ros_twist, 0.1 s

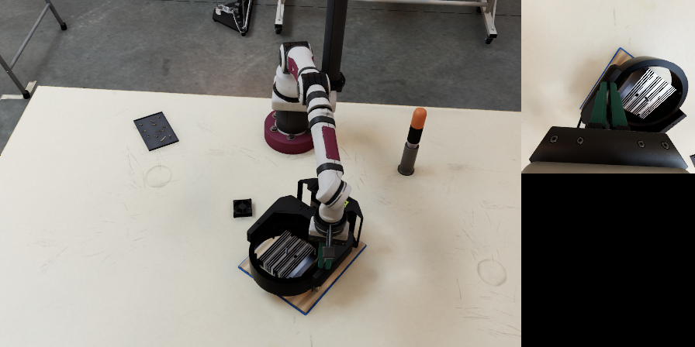R 550 100 128, 0 0 -100, -11 -99 0, 5. Camera 1338 30 1267, -68 -6 -73, -9 100 0

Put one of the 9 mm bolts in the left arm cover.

twist: {linear: {x: 0.000, y: 0.000, z: 0.000}, angular: {x: -0.03, y: 0.00, z: 0.02}}
gripper: {position: 0.000}
